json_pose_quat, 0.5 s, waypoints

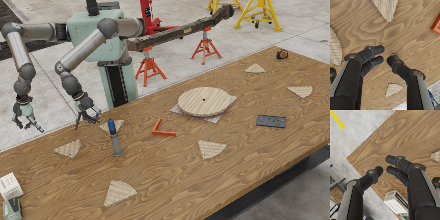R 629 -278 921, 4 -31 -95, -13 94 -31, 5, tips 0 -13 145, 23 10 147, 0 10 146, -23 101 131. L 574 90 915, -6 29 -96, -14 95 30, 6, tips 0 13 145, 23 -11 147, 0 -10 147, -23 -103 129. Base. Camera 1850 738 1801, -82 -18 -53, -15 98 -11
{"right": {"position": [0.629, -0.278, 0.921], "rotation": [0.008, -0.069, 0.985, -0.157], "gripper": 0.005, "thumb": [0.000, -0.013, 0.145], "index": [0.023, 0.010, 0.147], "middle": [0.000, 0.010, 0.146], "ring": [-0.023, 0.101, 0.131]}, "left": {"position": [0.574, 0.090, 0.915], "rotation": [0.017, 0.072, -0.986, -0.149], "gripper": 0.006, "thumb": [0.000, 0.013, 0.145], "index": [0.023, -0.011, 0.147], "middle": [0.000, -0.010, 0.147], "ring": [-0.023, -0.103, 0.129]}, "base": [0.000, 0.000, 0.000]}

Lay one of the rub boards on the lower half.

{"right": {"position": [0.629, -0.279, 0.873], "rotation": [0.011, -0.071, 0.985, -0.158], "gripper": 0.006, "index": [0.023, 0.011, 0.147], "middle": [0.000, 0.011, 0.146], "ring": [-0.023, 0.103, 0.130]}, "left": {"position": [0.574, 0.089, 0.871], "rotation": [0.014, 0.073, -0.986, -0.147], "index": [0.023, -0.010, 0.147], "ring": [-0.023, -0.102, 0.129]}, "base": [0.000, 0.000, -0.001]}
